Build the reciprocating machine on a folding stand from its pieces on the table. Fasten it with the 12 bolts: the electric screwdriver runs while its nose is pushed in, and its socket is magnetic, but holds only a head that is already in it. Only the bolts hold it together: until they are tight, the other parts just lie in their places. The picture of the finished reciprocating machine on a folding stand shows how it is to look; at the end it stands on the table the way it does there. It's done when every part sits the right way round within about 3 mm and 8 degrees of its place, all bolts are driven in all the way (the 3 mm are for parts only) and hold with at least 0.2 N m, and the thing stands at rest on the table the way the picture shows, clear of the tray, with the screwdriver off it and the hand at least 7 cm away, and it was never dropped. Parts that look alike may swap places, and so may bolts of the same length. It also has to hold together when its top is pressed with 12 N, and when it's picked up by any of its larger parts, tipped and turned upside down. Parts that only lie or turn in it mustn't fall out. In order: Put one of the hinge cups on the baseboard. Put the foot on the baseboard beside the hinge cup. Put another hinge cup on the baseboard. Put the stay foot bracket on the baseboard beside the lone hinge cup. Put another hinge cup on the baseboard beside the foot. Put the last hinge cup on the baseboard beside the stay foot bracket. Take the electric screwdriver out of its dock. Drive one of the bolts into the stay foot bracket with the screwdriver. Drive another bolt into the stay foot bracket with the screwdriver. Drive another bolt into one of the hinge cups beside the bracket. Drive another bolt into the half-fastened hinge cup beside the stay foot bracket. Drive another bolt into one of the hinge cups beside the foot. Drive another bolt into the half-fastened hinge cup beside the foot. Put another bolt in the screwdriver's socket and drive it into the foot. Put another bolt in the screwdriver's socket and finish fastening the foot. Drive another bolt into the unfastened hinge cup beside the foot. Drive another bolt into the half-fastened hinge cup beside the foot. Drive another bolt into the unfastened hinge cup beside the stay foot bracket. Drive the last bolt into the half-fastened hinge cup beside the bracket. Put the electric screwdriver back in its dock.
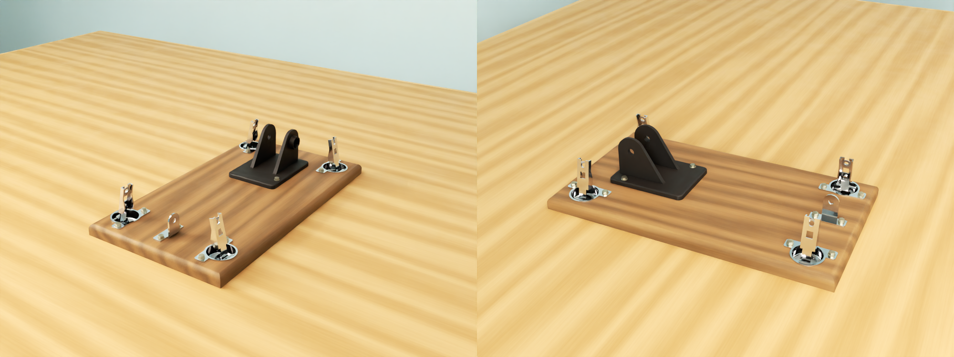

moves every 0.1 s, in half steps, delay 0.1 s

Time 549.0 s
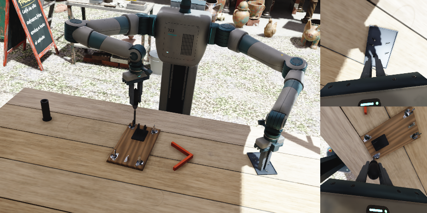C533 R483705576500600500420500440033e406628612 L636742507502600495591500542011e672646581

hold
hold
L500498502500500500495
hold
hold
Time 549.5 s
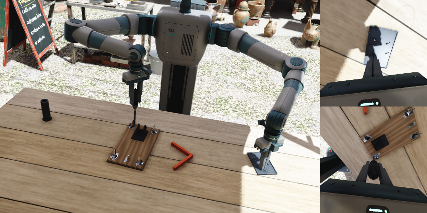C533 R483705576500600500420500440033e406628612 L636742507502600495591500542002e672646581

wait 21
L500496502
R499504504 L500488502
R499506504 L495478503
R497510504 L482458507503500505500
R498510502 L462444515506498509500e495478493
L434436524511494516500
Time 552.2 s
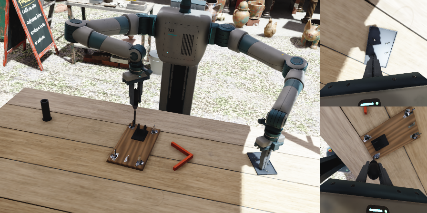C533 R483706576500600500420500440033e406629612 L635739507501600496591500542002e673644581

R497508504 L406436533516490521500
L382448540521488527500
L367462543523488529500e467500471
L360476548525488529500
L356484549527488530500
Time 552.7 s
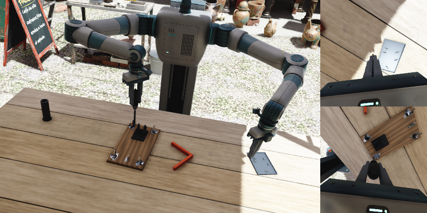C533 R483706576500600500420500440033e406629612 L615729513486599507587509548002e669642578

R498508502 L354486549527488530500
L354486547527488530500e454524466
R500508502 L356486547527490530500
L354486547527490530500
L354484547527490530500e449530470
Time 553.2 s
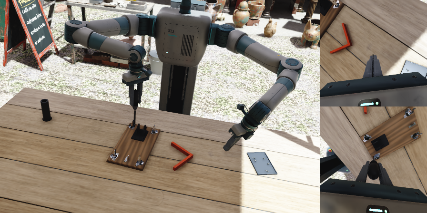C533 R483706576500600500420500440033e406630612 L587727523467592522581516557002e661647572

L354482549529488528500
R499508504 L354482549529488528500
L354484547529490528500
L356484547529490528500e440546474
L360486548530490526500
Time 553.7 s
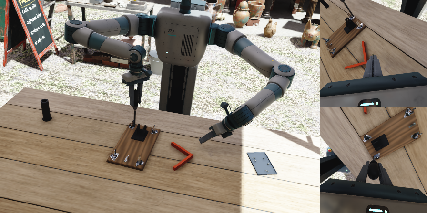C533 R483706576500600500420500440033e406630612 L558724532449578536573518566002e650654567

L365484545528490526500
R500506502 L378484539526492523500
L402486530521494518500
R500508502 L431490521516496513500
L461494513
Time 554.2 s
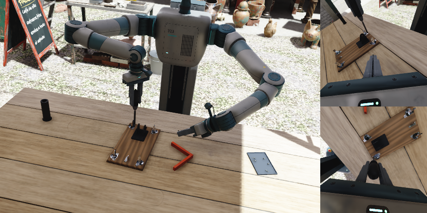C533 R483707576500600500420500440033e406630611 L535722539436562545567516573002e640662564

hold
R500508502
L497498504
R500508502
hold
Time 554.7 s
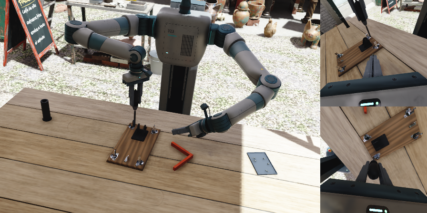C533 R483707576500600500420500440033e406630611 L531721540434559546566516574002e639663563

hold
hold
hold
hold
hold
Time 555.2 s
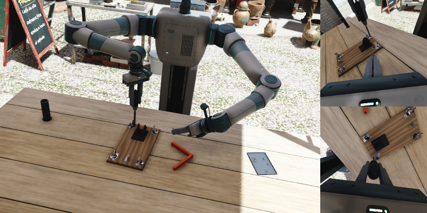C533 R483707576500600500420500440033e406630611 L531721540434559546566516574002e639663563

hold
hold
hold
hold
hold
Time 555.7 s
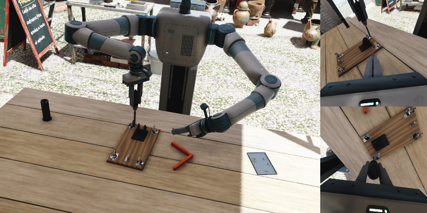C533 R483707576500600500420500440033e406630611 L531721540434559546566516574002e639663563

hold
hold
hold
R500504502
R500498502
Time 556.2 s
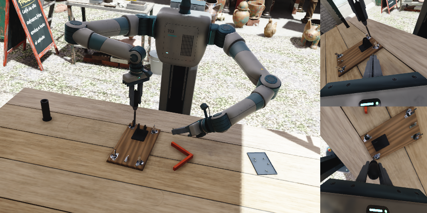C533 R483707576500600500420500439033e406630611 L531721540434559546566516574002e639663563

R500494502
R500494502
hold
hold
hold
hold
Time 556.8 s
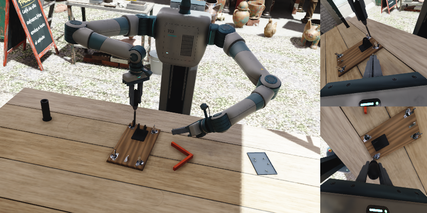C533 R483706576500600500420500440033e406630611 L531721540434559546566516574002e639663563

hold
hold
hold
hold
hold
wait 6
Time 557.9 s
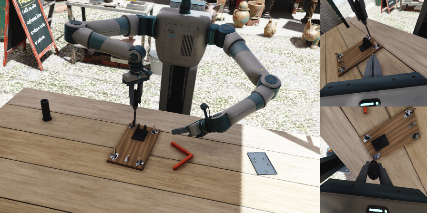C533 R483706576500600500420500440033e406630612 L531721540434559546566516574002e639663563

hold
hold
hold
hold
hold
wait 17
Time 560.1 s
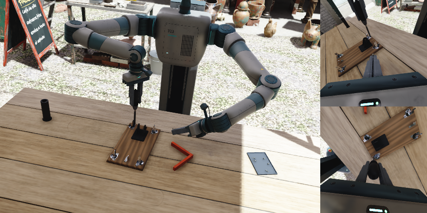C533 R483706576500600500420500440033e406630612 L531721540434559546566516574002e639663563

hold
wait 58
R500500502500500502500
R505500505497500506500
R511500508494500509500
R520500514491500517500
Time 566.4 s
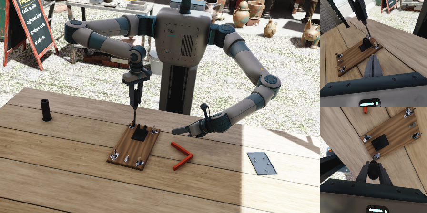C533 R483706576499600499420499440033e407629610 L531721540434559546566516574002e639663563

R527500518487500524500
R533502521484500529500e573474439
R537504521484500531500 Le493496497
R537506521482500531500
R538506524482500531500
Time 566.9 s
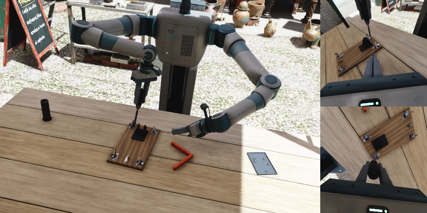C533 R489707579482598490422479441033e421624599 L531721540434559546566516574002e639663563

R538508524482500531500
R539508522482500529500
R537498521485500526500e610484450
R533484519488500518500e592464465
R531456518e570434485
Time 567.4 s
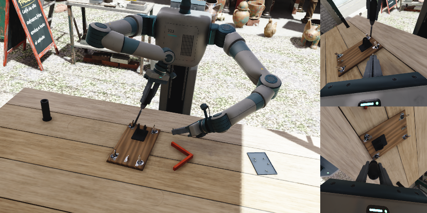C533 R496708583462590479429457445033e443621587 L531721540434559546566516574002e639663563

R529432516496498501500
R531418506496496491500
R532414492494492480500e470438529
R532418474490488469500
R532426459487484461500
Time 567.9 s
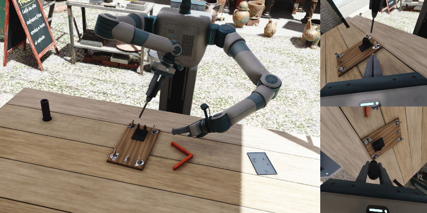C533 R502696584466590474429457445033e445608590 L531721540434559546566516574002e639662563

R537436448484482456500
R537446444484480454500e400532542
R542454441485480452500
R543462437485480452500
R544472433483482452500
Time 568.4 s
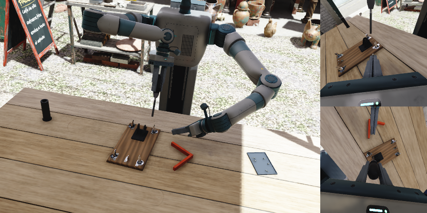C533 R510685573497593463425474439033e427612598 L531721540434559546566516574002e639662563

R544484433483482454500 L500498502
R539502438485484460500
R533518445488488469500
R525526458492492480500
R518528473
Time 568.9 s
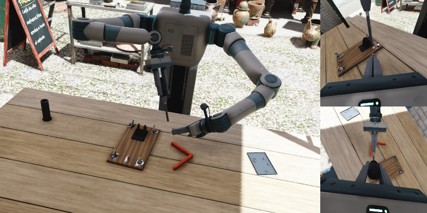C533 R518684561526586456427488432033e416626602 L531721540434559546566516574002e639662563

hold
R505510497
hold
hold
R500498502 L500496502
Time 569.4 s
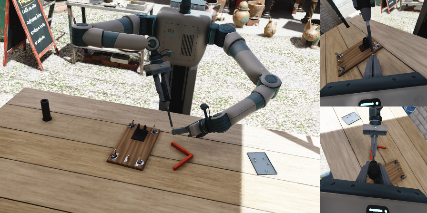C533 R519687558529585456428489432033e416629602 L531721540434559546566516574002e639662563

hold
hold
L500498502
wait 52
R500498502
R502502498
R503506496
R505508495
R505506497
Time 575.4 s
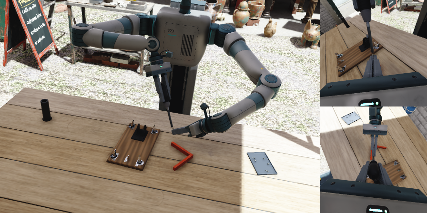C533 R520688557529585456428489432033e417630601 L531721540434559546566516574002e639662563

R505502497
R505498497
hold
R505496497
hold
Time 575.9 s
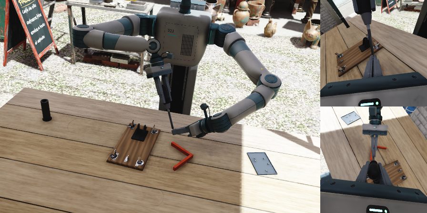C533 R521689556529585456428489432033e418630601 L531721540434559546566516574002e639662563

R509492494505502505500e523480484
R519486487513504517500
R523484486517504520500
R520488490513502517500
hold
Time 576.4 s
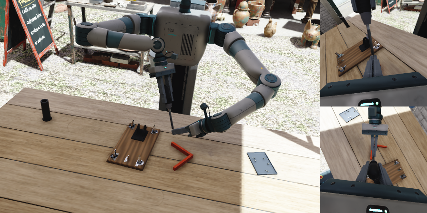C533 R523688554522590462428489432033e427623595 L531721540434559546566516574002e639662563

hold
hold
hold
hold
hold
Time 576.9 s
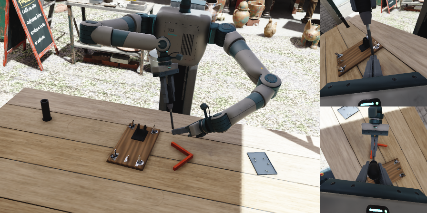C533 R524687554519591463428488432033e428623594 L531721540434559546566516574002e639662563

hold
R500498502
hold
R500498502495482505500
R500500502488444522500
R499500504481406537500
R501500504475382546500e502474502
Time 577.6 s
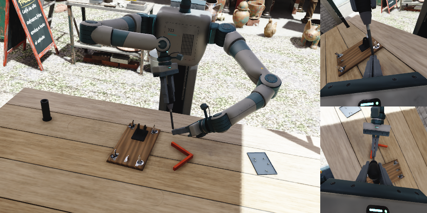C533 R524687554519591463440482422033e428621595 L531721540434559546566516574002e639662563

R501500504472370552500
R501500504471366553500
R501500504477384546500
R502500502484422529500
R500498502493460515500
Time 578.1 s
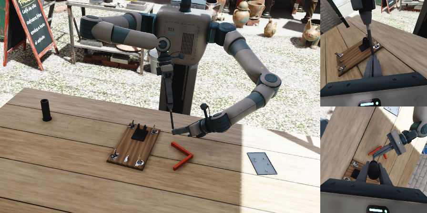C533 R524688554519591463524459412033e429616595 L531721540434559546566516573001e639661563

hold
hold
R501498504500498500500
hold
hold
